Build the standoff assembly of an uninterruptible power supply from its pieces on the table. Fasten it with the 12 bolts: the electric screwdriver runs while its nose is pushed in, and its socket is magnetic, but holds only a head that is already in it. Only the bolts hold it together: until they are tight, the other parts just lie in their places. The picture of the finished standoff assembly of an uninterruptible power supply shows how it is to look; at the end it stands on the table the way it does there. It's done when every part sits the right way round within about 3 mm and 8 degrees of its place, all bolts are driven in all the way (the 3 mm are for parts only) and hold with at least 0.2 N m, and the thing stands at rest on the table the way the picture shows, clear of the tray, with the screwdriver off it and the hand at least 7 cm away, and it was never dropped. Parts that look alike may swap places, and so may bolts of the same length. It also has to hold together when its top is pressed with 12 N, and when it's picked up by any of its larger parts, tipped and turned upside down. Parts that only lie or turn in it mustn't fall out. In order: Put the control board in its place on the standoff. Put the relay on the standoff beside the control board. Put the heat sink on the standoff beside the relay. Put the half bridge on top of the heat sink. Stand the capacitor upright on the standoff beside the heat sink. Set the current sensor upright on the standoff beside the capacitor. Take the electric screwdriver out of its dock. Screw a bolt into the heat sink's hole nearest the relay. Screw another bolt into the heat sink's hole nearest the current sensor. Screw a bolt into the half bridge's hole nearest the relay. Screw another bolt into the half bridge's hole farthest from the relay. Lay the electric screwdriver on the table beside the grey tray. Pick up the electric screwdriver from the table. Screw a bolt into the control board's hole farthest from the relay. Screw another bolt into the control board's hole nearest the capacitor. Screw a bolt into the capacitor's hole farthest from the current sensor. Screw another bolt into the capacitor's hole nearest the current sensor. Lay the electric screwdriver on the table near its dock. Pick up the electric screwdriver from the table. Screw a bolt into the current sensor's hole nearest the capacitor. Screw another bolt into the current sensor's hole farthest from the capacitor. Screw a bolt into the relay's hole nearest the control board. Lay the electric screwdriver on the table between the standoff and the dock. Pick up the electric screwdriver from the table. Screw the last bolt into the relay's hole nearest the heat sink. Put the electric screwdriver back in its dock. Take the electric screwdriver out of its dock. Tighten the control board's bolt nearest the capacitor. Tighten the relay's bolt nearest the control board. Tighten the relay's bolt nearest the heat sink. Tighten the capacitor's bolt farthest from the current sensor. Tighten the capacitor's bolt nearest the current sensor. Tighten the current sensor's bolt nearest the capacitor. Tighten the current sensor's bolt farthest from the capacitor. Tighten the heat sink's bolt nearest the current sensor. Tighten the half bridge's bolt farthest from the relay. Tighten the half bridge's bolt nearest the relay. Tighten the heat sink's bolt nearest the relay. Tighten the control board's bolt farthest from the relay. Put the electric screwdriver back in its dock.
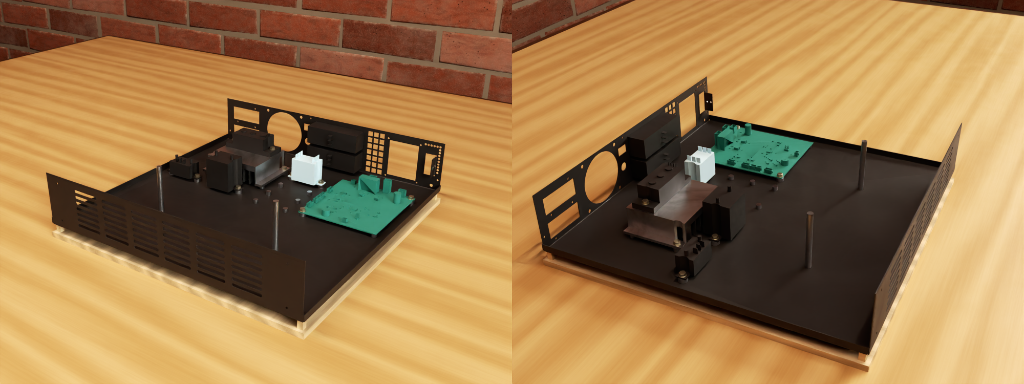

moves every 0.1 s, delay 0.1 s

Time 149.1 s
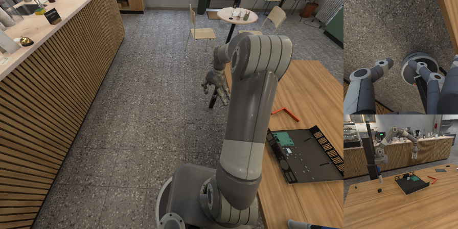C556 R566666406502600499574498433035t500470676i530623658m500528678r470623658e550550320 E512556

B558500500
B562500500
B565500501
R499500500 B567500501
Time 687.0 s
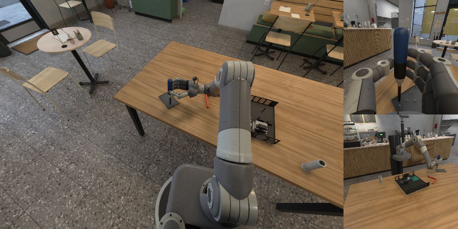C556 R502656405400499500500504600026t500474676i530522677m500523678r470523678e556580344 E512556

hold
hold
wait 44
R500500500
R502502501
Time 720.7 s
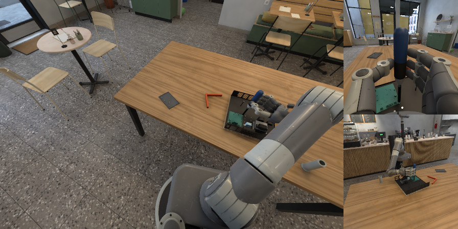C556 R627656378430497571571505570026t500474676i530522677m500523677r470523678e613582313 E512556

R500501500
R500501500
hold
R500500500
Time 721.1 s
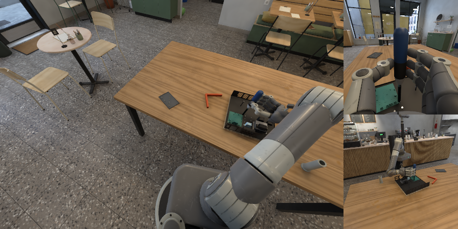C556 R627657378430496571571505570026t500474676i530522677m500523677r470523678e614583313 E512556

hold
hold
Rr500487496
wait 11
R499499500
R499497500
hold
hold
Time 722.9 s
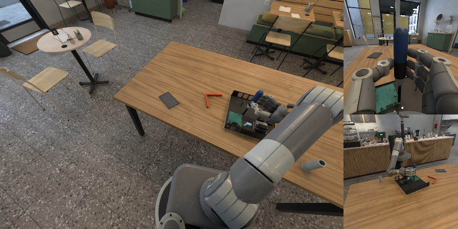C556 R627656378430497571571505570026t500474676i530522677m500523677r470523678e613582313 E512556

hold
R500500500
R500501500
R500501500
hold
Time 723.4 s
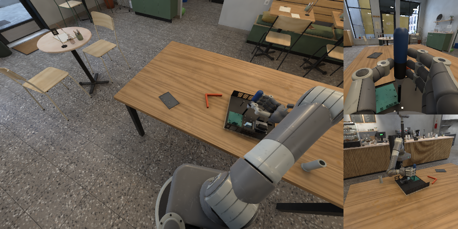C556 R627657378430497571571505570026t500474676i530522677m500523677r470523678e613582313 E512556

R500500500
hold
hold
Rm500486495
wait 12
R500501499
R500502499
R500503499
R500503500
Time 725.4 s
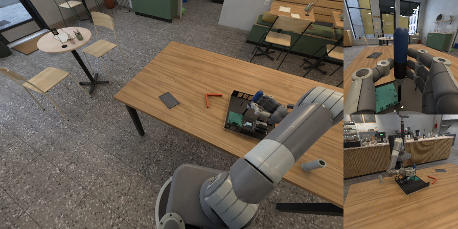C556 R627657378430496571571505570026t500474676i530522677m500523677r470523678e614583313 E512556

R500503500
hold
R500502499
R500503499
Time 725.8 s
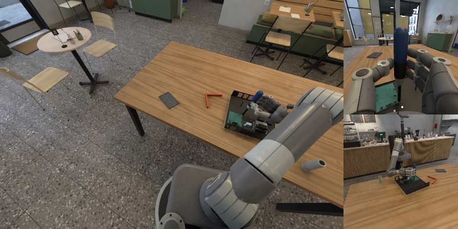C556 R627657378430496571571505570026t500474676i530522677m500523677r470523678e614583313 E512556

hold
hold
hold
hold
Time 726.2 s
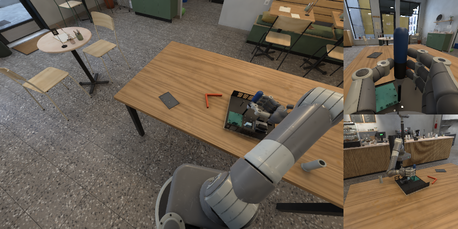C556 R627657378430496571571505570026t500474676i530522677m500523677r470523678e614583313 E512556

R500503499
hold
R500503500
hold
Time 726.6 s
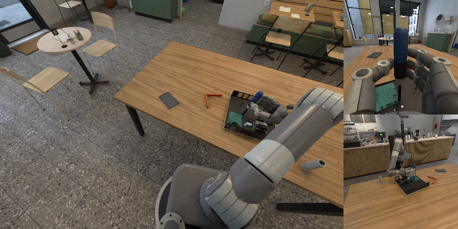C556 R627658378430496571571505570026t500474676i530522677m500523677r470523678e614583313 E512556

hold
hold
hold
R499500500
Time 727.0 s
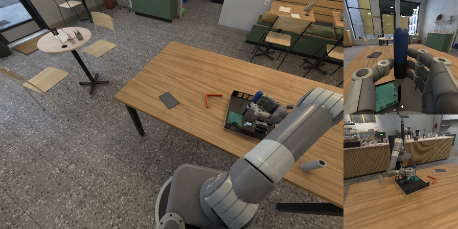C556 R627658378430496571571505570026t500474676i530522677m500523677r470523678e614584313 E512556

R499498500
hold
hold
hold
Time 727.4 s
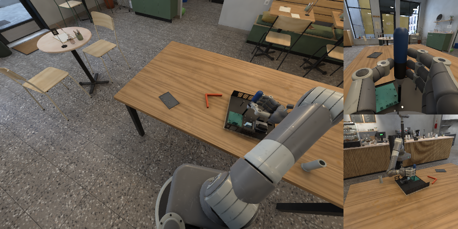C556 R627657378430496571571505570026t500474676i530522677m500523677r470523678e614583313 E512556

hold
hold
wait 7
Rt500524490
hold
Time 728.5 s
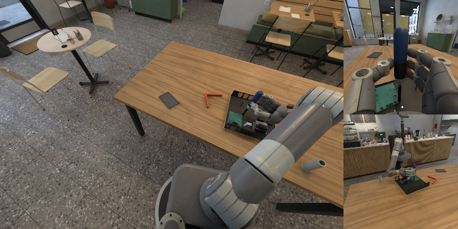C556 R627657378430496571571505570026t500474676i530522677m500523677r470523678e614583313 E512556

hold
hold
hold
hold
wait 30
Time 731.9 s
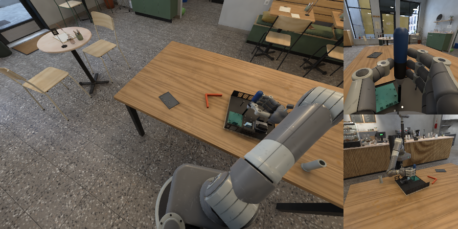C556 R627657378430496571571505570026t500474676i530522677m500523677r470523678e614583313 E512556

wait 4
R500499500
R500496500e496498503
R500493500
R499487501500500500500
R499482500
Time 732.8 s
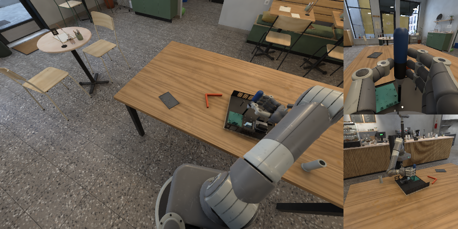C556 R627656378430497571571505570026t500474676i530522677m500523677r470523678e613582314 E512556

R497478501
R491476503499498499500
R483477505499497498500
R473482510499495498500
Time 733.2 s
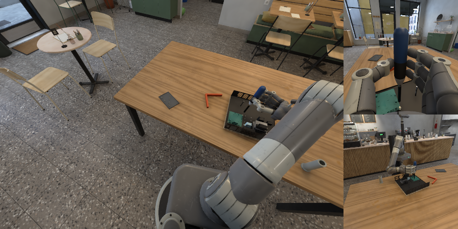C556 R625647379429498571571505571026t500474676i530522677m500523677r470523678e609575313 E512556

R464488515498493498500
R457493518498492497500e471487517
R453496518498492497500
R451497519498491497500
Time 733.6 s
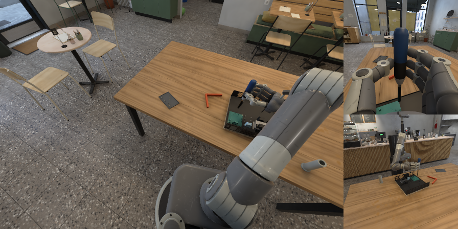C556 R610642385423503564564505577026t500474676i530522677m500523677r470523678e598568318 E512556

R451498518498491498500
R451498518499491498500e471495514
R450499517499491498500
R450499516499491499500
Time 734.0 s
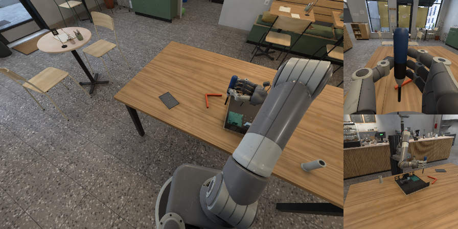C556 R589641393415507553553504584026t500474676i530522677m500523677r470523678e586565324 E512556

R450499514499491499500
R449499513499491499500e472499512
R447499513499491500500
R447500514500491501500
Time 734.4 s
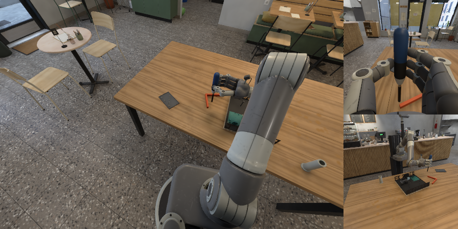C556 R563641400408509539539505592026t500474676i530522677m500523677r470523678e571563331 E512556

R449500512500491501500
R450500511500491501500e475504510
R450499510500492501500
R449500511500492502500
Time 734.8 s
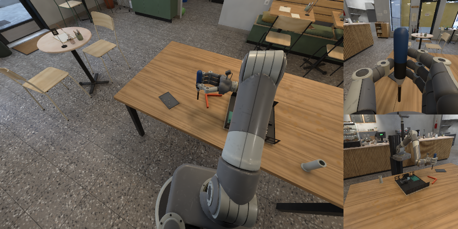C556 R540642406404508525526506596026t500474676i530522677m500523677r470523678e561566335 E512556

R449499511500492503500
R448499510501492503500e475510509
R447499510501493503500
R449501511501493503500
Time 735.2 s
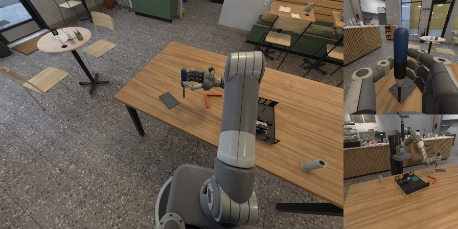C556 R517642411401504513513506599026t500474676i530522677m500523677r470523678e550570339 E512556

R454504511501494503500
R459513510500495503500r500486495
R465521508500496503500e483526513
R475526506500497502500
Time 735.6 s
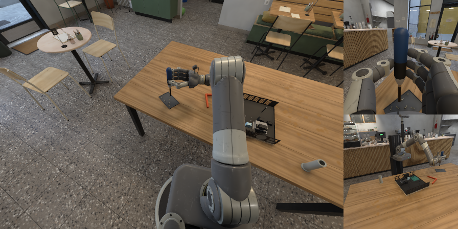C556 R497646415400499503503506600026t500474676i530522677m500523677r470523678e543580345 E512556

R484525504
R492519502501500501500
R496512500
R499505500
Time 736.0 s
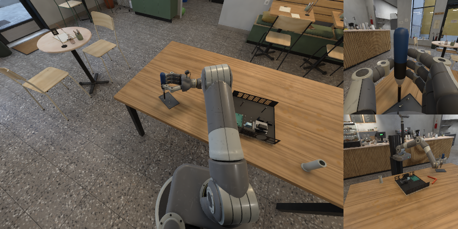C556 R491655417400497500500505600026t500474676i530522677m500523677r470523678e542588348 E512556

hold
hold
hold
hold
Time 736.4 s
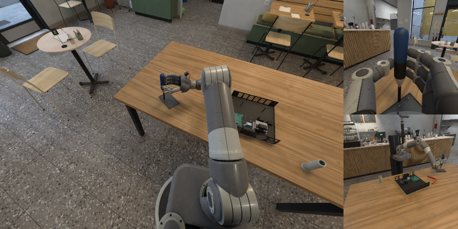C556 R491656417400498501500505600026t500474676i530522677m500523677r470523678e541588348 E512556

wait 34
Rr500487496
hold
hold
hold
hold
hold
hold
hold
hold
R501501500
R502504500
R503506499
R503508499
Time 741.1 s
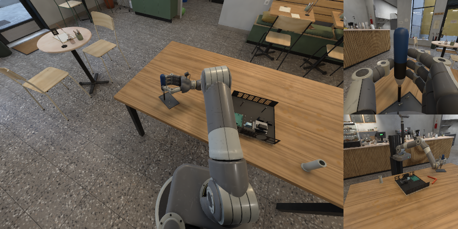C556 R491658417400498501500505600026t500474676i530522677m500523677r470523678e542589348 E512556

R503509499
R502507500
R501503500
hold
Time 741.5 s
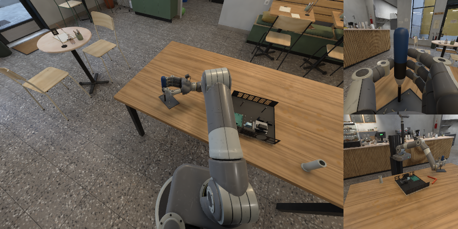C556 R492661417400498501500505600026t500474676i530522677m500523677r470523678e543591349 E512556

R500500500
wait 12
R500501500
hold
hold
hold
hold
hold
hold
R500501500500501500500
R500501502500505500500
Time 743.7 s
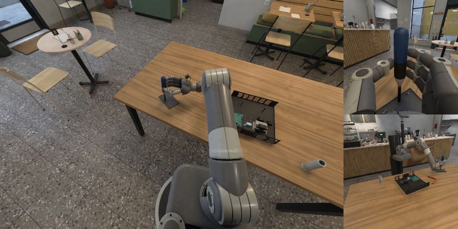C556 R492661417400497501501505600026t500474676i530522677m500523677r470523678e543592349 E512556

R501501505500511500500e490489496
R501500508500518500500
R501500510500523500500
R501500511500526499500i500487496
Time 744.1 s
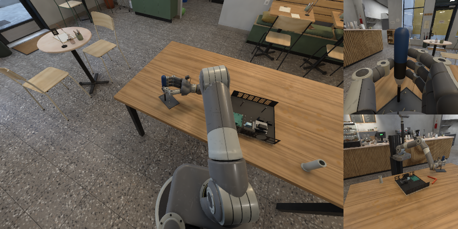C556 R492661419401497516516506598026t500474676i530523677m500523677r470523678e539587348 E512556

R501500511500526499500
R500500512500526500500e477481488
R500500512500527500500
R500500512501527499500
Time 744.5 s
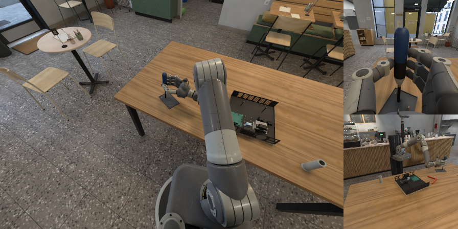C556 R493662425415497553552506585026t500474676i530523678m500523677r470523678e531578343 E512556

R500500512500526499500
R499499512500525500500
R499499512500523500500
R499499510500516500500
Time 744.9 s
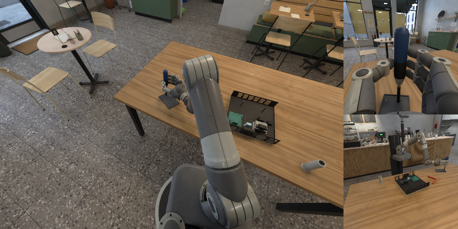C556 R493662431441498581581506559026t500474676i530523678m500523677r470523678e522572338 E512556

R500499509501508500500
R502499509
R502499508
R501497505i500486495
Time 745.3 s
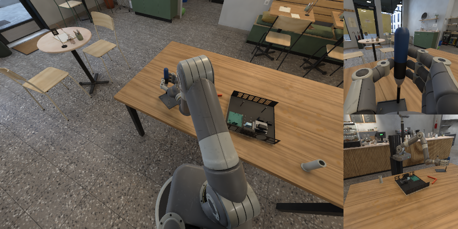C556 R494662435454497589589505546026t500474676i530523678m500523677r470522677e519572337 E512556

R499495502m500487496
R496492500500500498500
R491491499500499493500
R481493499499496484500
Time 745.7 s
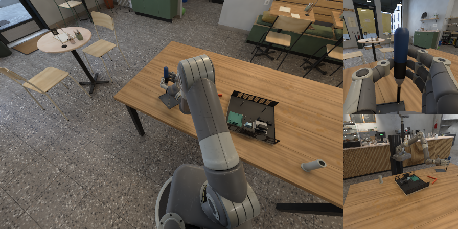C556 R493660436454498589589504546026t500474676i530523678m500523677r470523678e519570335 E512556

R470497499498493477500
R465501497498490473500
R465505494498488471500
R469510490499486472500
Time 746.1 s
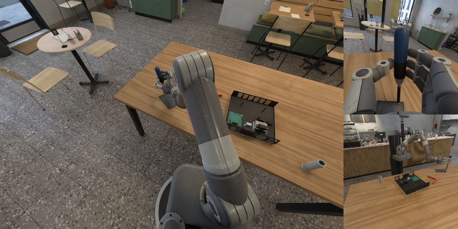C556 R479660435446519582578474557026t500474676i530523678m500523678r470523678e513561327 E512556

R472513486500484473500
R476516483500482475500
R480516481501480477500
R486517478501478478500
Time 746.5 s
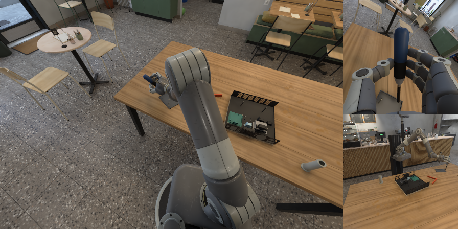C556 R469666430440540569550451571026t500474676i530523678m500523678r470523678e510559323 E512556

R492518475501476479500
R497517473502475482500
R502516472503474484500
R508515472502473486500
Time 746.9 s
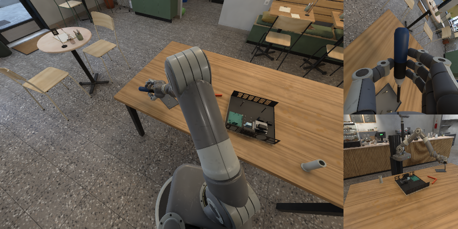C556 R464675418434560546499439579026t500474676i530523678m500523678r470523678e512558323 E512556

R511513475502474489500
R509513483501482494500
R505512490500490497500
R502509495
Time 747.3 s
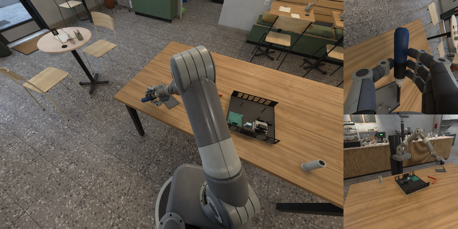C556 R467681409432568528468438572026t500474676i530523678m500523678r470523678e514559325 E512556

R501506498
hold
hold
hold
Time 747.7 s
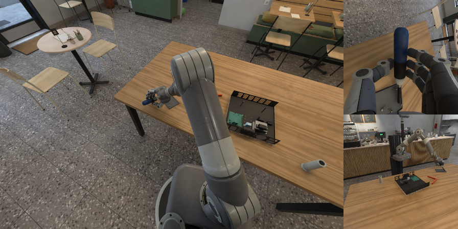C556 R468684408432569525464439571026t500474676i530523678m500523678r470523678e514561327 E512556

hold
R500500500
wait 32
R500499500499499501500
R501500502i500486494
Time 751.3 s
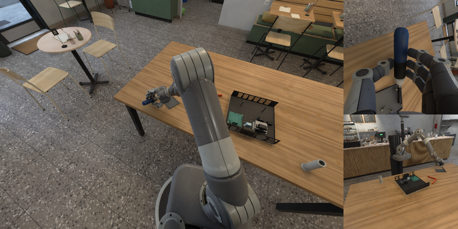C556 R468684408432569525464439571026t500474676i530523678m500523678r470523678e514561327 E512556

R501501505500499501500
R501501507500499501500
R502500506
R503499504i500486495
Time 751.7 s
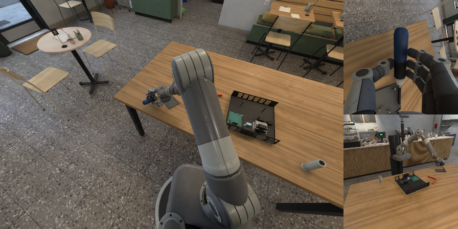C556 R468684410432569524463439570026t500474676i530522677m500523678r470523678e515562328 E512556

R503499502499500501500
R503500502
R503501502
R502501501
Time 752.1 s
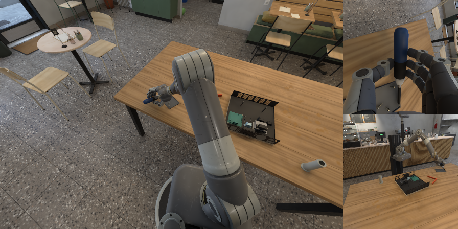C556 R469684411431569524463439570026t500474676i530522678m500523678r470523678e515563329 E512556

R502502501
R502502501
R502501501
R503500502
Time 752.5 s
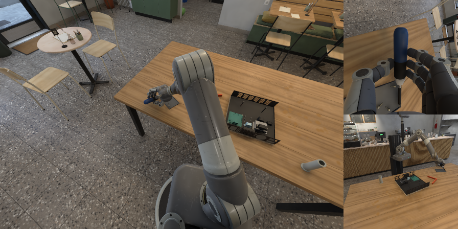C556 R470685412431569524463439570026t500474676i530522678m500523678r470523678e515564330 E512556

R503501502
R503501502
R503500502
R504500502
R505500503
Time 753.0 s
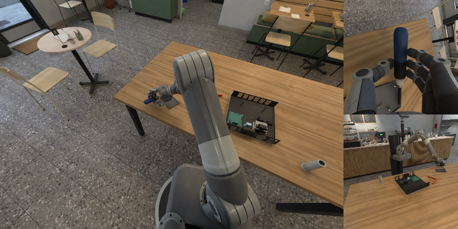C556 R470685412431569524463439570026t500474676i530522678m500523678r470524678e516564330 E512556

Re499504502
Rm500486495
R503500502
R504500503
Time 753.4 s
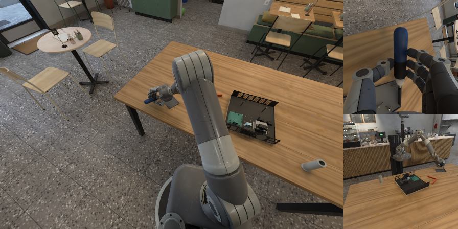C556 R471685412431568524463439570026t500474676i530522678m500523678r470524678e515564330 E512556

hold
hold
R502499501i500486494
R500496500
